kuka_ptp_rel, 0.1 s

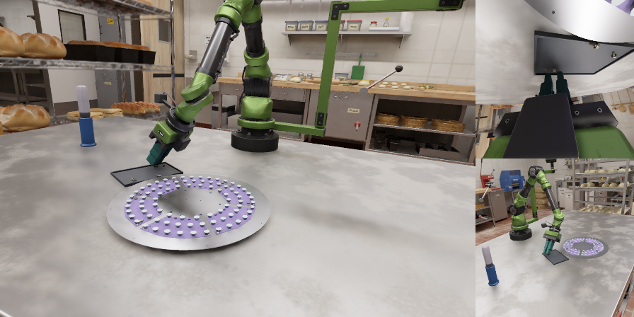R joints -8 35 -12 117 -62 48 -61, 364 -148 27, -4 -60 -80, 100 -6 0, 11. Camera 933 319 263, -88 -36 -30, -39 92 5

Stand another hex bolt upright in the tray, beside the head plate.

PTP_REL {A1 0.00, A2 0.24, A3 0.00, A4 -0.08, A5 -0.03, A6 -0.14, A7 0.20}
